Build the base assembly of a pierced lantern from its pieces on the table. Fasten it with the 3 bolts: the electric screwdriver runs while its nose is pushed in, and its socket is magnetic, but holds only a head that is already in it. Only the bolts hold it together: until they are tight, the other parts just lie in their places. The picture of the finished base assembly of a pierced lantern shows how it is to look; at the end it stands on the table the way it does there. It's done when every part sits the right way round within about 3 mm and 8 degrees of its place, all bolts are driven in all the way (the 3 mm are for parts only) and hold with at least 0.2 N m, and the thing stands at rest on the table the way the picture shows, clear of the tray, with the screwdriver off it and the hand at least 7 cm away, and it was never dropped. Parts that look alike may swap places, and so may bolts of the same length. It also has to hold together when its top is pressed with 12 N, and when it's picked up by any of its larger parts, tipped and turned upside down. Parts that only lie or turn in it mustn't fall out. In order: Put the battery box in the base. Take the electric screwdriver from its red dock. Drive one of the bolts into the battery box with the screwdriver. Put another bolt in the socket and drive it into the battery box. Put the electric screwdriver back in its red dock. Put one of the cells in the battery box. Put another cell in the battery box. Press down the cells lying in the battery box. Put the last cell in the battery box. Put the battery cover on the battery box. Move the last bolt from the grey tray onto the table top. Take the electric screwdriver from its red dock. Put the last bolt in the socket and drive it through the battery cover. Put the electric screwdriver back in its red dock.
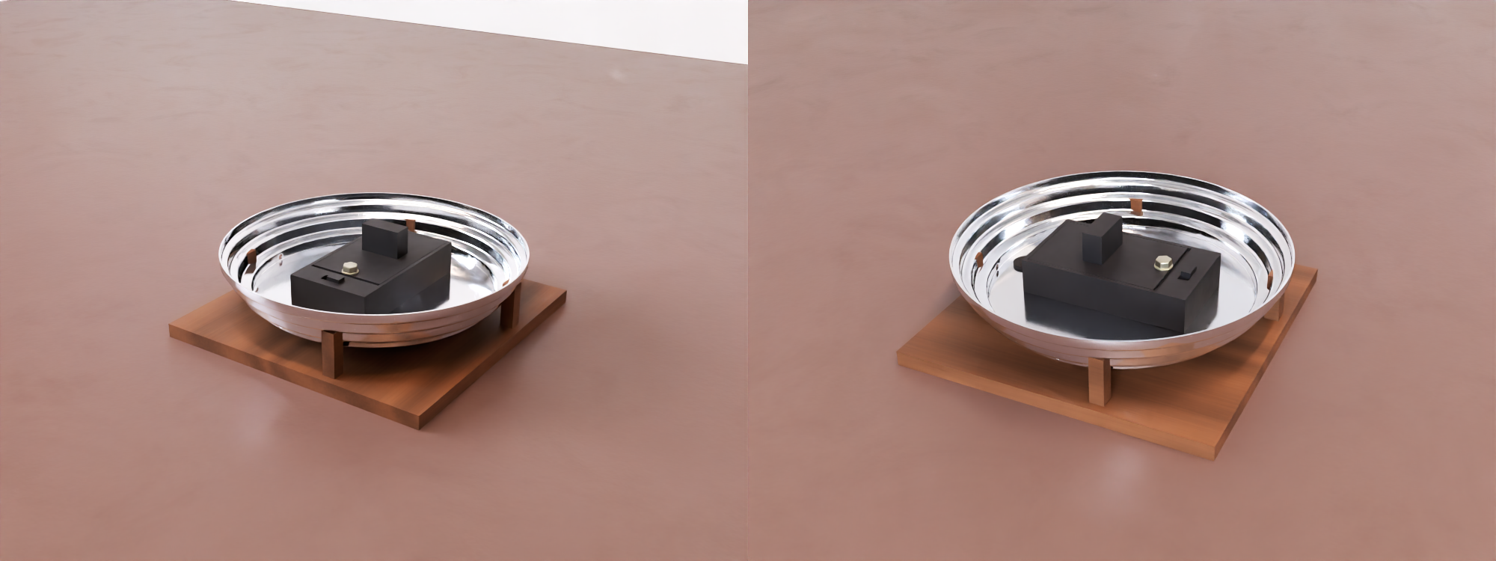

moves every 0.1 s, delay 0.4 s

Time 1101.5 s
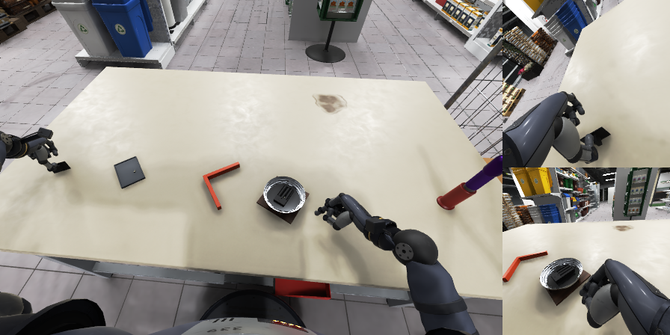C553 R548638311433573516514492599000t521544580i517547624m506543574r490540566l478539559e591622202 L331644365501600500545500410025t516481607i517426608m506456574r491460566l479460559e377584273

L500499500
hold
hold
hold
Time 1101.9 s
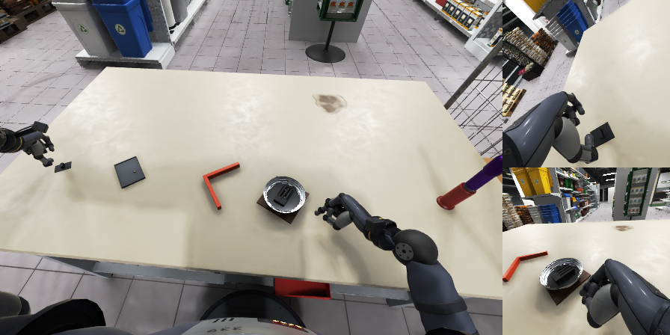C553 R548638311433573516514492599000t521544580i517547624m506543574r490540566l478539559e591622202 L331640366500600500545500410025t516481607i517426608m506456574r491460566l479460559e376582273

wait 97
L501500499i500501500
L503504498500501500500t500497499i500503499m500500499r499499498l500500499
L504509496500502500500m500500497r500500497l500500497
L506515494501502500500i500503499r500500497
L506518493501502500500m500500497r500500497
L505518495t501499500m500500497l500500498
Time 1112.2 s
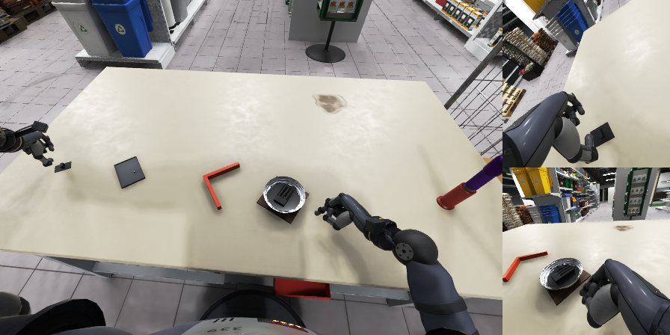C553 R548638311433573516514492599000t521544580i517547624m506543574r490540566l478539559e591622202 L331640366500600500544500410024t516481607i517427608m506456574r490460566l479460559e376583272

L503516498t501498500i500502500m500500497r500499498
L501511499r500499498l500499498
L500507500t500498500i500502500m500500498
Lt500498500i500502500m500500499
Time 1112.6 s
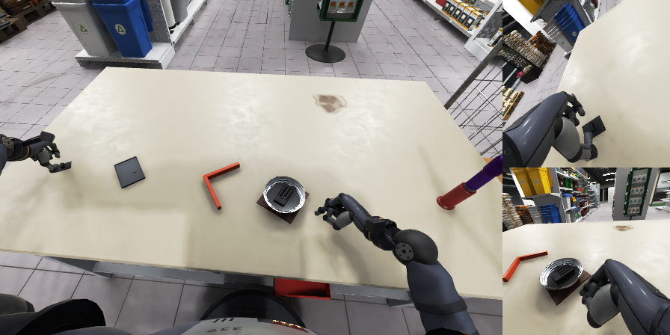C553 R548638311433573516514492599000t521544580i517547624m506543574r490540566l478539559e591622202 L333646363500600501542501409020t516478606i517429607m506456570r490460563l479460556e375585270

Lt500498500
Lt500498500i500502500r500499499
Lt500498500
Li500502500
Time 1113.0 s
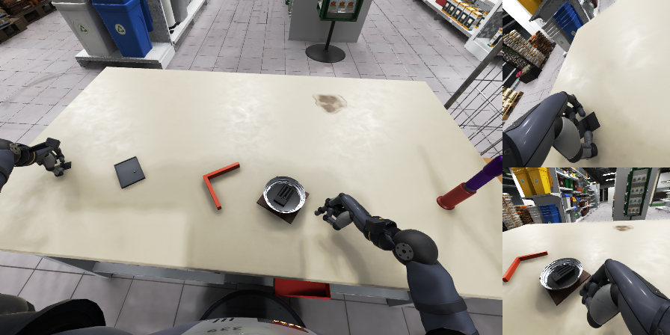C553 R548638311433573516514492599000t521544580i517547624m506543574r490540566l478539559e591622202 L334651363500600501542501409017t517476606i517432607m507456567r490459560l479459554e377587270

Lt500498500
Lt501498500i500502500
Lt501498500i500502500
hold
Lt500498500i500502500
hold
Lt500498500i500502500
Lt500498500
Li500502500
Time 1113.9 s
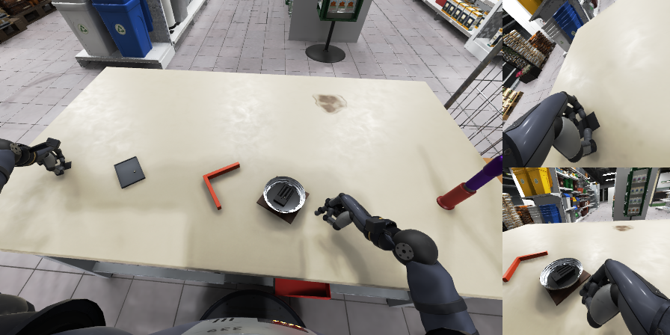C553 R548638311433573516514492599000t521544580i517547624m506543574r490540566l478539559e591622202 L334651363500600501542501409009t517471606i518437607m507456567r490458560l479459554e377587270

Lt500498499
hold
Lt500498499i500502499
L500499500
L500497500
L500492500
L500486501e494491497
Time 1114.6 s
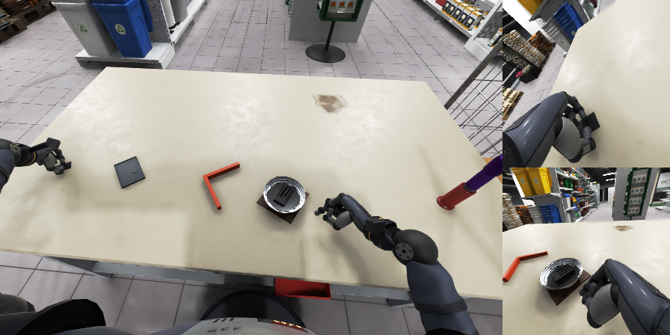C553 R548638311433573516514492599000t521544580i517547624m506543574r490540566l478539559e591622202 L334651363500600501542501409006t517468606i518438607m507456567r490458560l479459554e377587270

L501485501
L500486500
L500491500
hold
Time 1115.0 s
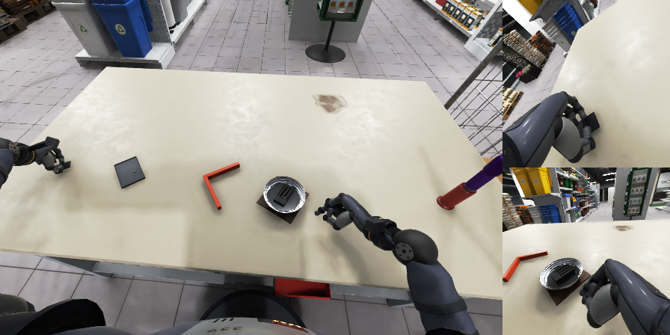C553 R548638311433573516514492599000t521544580i517547624m506543574r490540566l478539559e591622202 L334649363500600501542501409006t517468606i518438607m507456567r490458560l479459554e375585269

Li500503499
hold
hold
hold
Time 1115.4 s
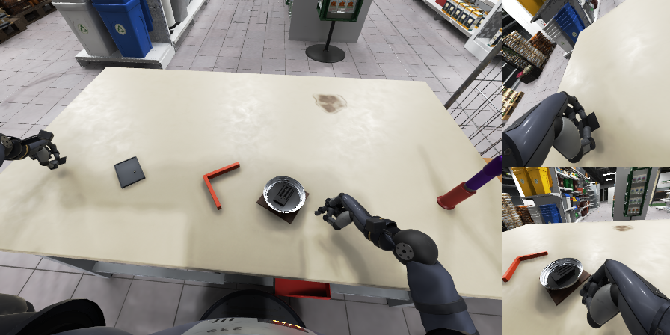C553 R548638311433573516514492599000t521544580i517547624m506543574r490540566l478539559e591622202 L334644363500600501542501409006t517468606i518438607m507456567r490458560l479459554e374583268

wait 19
Lt501499500
hold
hold
hold
hold
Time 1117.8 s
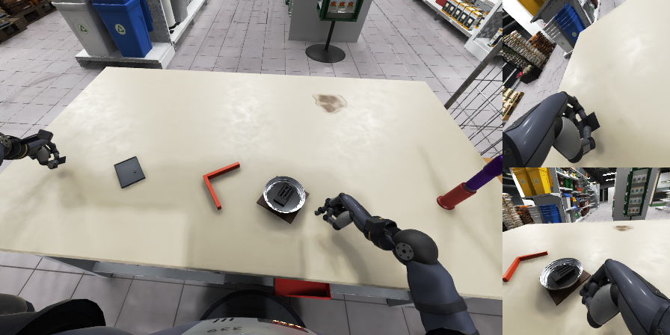C553 R548638311433573516514492599000t521544580i517547624m506543574r490540566l478539559e591622202 L334644363500600501542501409005t517468606i518439607m507456567r490458560l479459554e374583268

hold
Lt499498499
hold
hold
hold
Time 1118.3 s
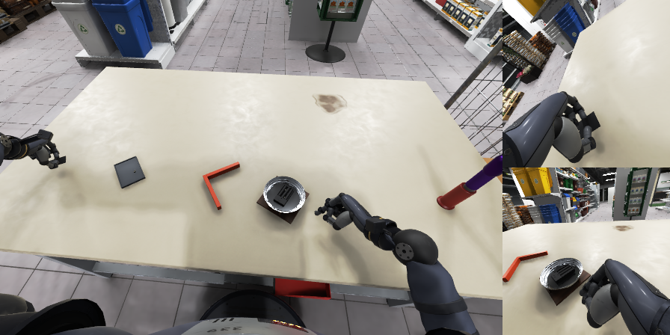C553 R548638311433573516514492599000t521544580i517547624m506543574r490540566l478539559e591622202 L334644363500600501542501409006t518468606i518439607m507456567r490458560l479459554e374583268

hold
hold
hold
hold
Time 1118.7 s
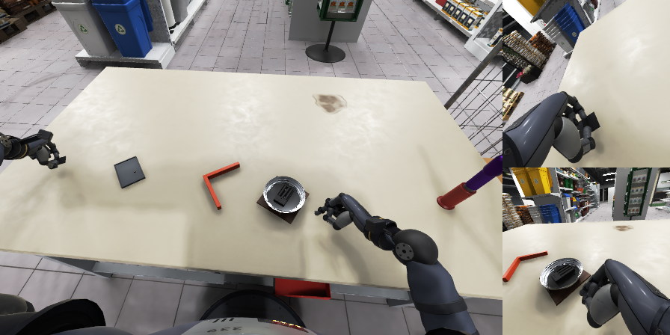C553 R548638311433573516514492599000t521544580i517547624m506543574r490540566l478539559e591622202 L334644363500600501542501409005t517468606i518439607m507456567r490458560l479459554e374583268

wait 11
L502497499
L505492497500498500500
L509485493500494500500
L515477486500489500500
L522473480501486500500
L529474475501483500500
L535481472501481500500
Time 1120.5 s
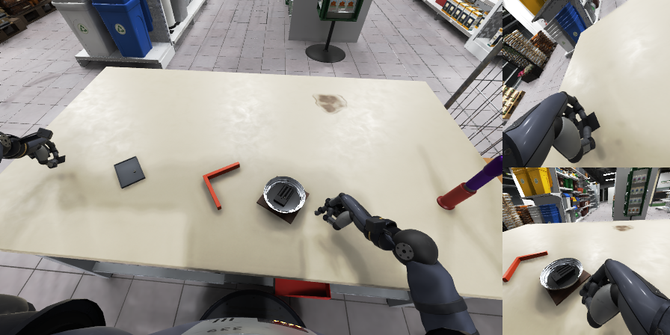C553 R548638311433573516514492599000t521544580i517547624m506543574r490540566l478539559e591622202 L336640362500600501545501411005t517468606i518439607m507456567r490458560l479459554e372581264

L539491470500480500500
L540503469500480500500
L537512470500481500500
L533521471500481499500
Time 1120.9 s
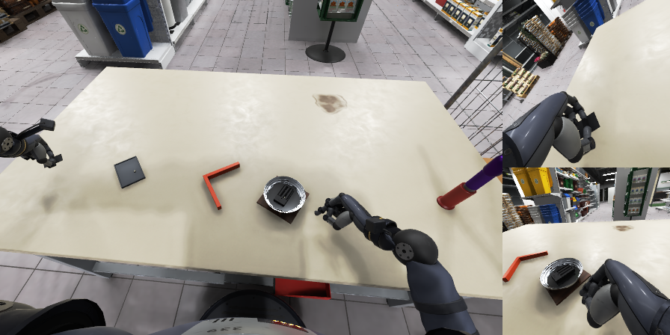C553 R548638311433573516514492599000t521544580i517547624m506543574r490540566l478539559e591622202 L345631353499600503563503422005t517468606i518439607m507456567r490458560l479459554e366572255

L530529474500481499500
L525533478500483500500
L518533483500487500500
L511529489500492500500
